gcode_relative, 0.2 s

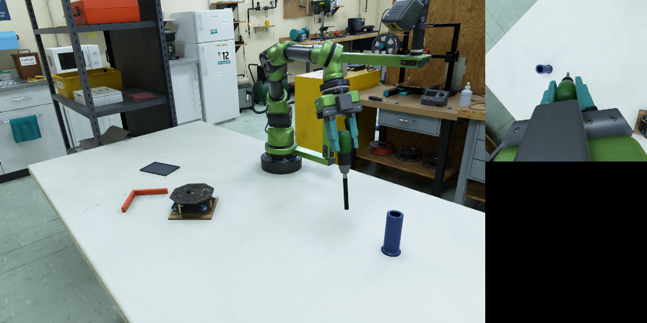R 278 498 291, 16 36 -92, 88 -47 -3, 36. Camera 946 965 590, -56 -73 -38, -77 63 -6

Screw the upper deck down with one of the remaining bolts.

G91 G1 X31.3 Y-28.2 Z-1.7 A-1.4 B1.3 C-5.1 S0.5
